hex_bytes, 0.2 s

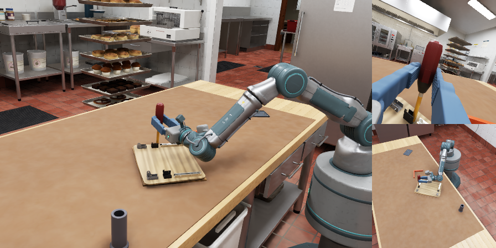R -64 468 1256, -63 -14 76, 77 -1 63, 30. Base. Camera 609, 2 36 93, 100 -7 0

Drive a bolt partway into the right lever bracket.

7F686B8327DC7978EAFEF800800800
